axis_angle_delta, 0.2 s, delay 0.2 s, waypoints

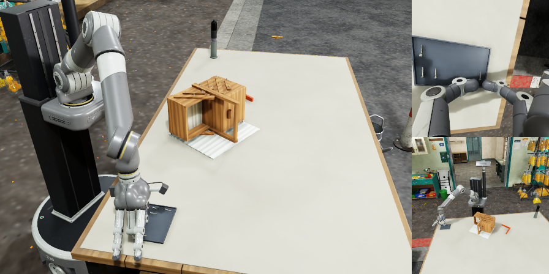R 633 -359 24, 17 -12 -98, 37 -91 17, 6, tips 0 -15 158, 30 125 157, 0 14 160, -30 122 159. Base. Camera 1168 -934 855, -40 73 -55, 88 48 0

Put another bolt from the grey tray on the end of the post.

position: 0.0 0.0 0.0; thumb: 0.0 0.0 0.0; index: 0.0 0.0 0.0; middle: 0.0 0.1 0.0; ring: 0.0 0.3 -0.2
base: 0.0 0.0 0.0
